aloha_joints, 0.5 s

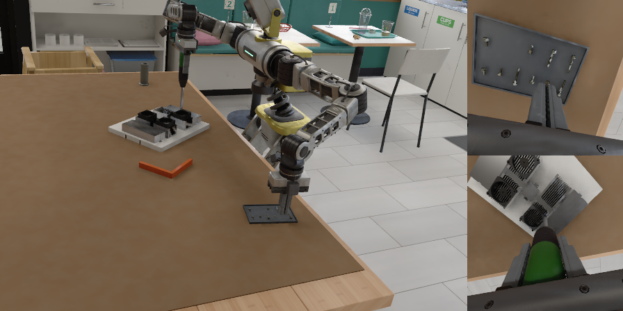R joints 106 30 -82 114 -71 99 -94, 346 -75 246, 1 0 -100, 0 -100 0, 37. L joints 83 105 -102 85 -86 72 -119, 243 625 31, 0 -1 -100, -99 15 0, 2. Torso joints 332. Base. Camera 946 1704 818, -39 -81 -44, -92 38 11
[1.456, 1.826, -1.780, 1.489, -1.502, 1.258, -2.082, 0.02, 1.852, 0.529, -1.424, 1.984, -1.237, 1.733, -1.642, 0.34, 0.332, 0.000, 0.000, 0.000]

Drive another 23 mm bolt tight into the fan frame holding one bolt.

[1.465, 1.799, -1.757, 1.609, -1.263, 1.350, -1.969, 0.04, 1.847, 0.529, -1.427, 1.987, -1.243, 1.728, -1.641, 0.00, 0.329, 0.000, 0.000, 0.000]
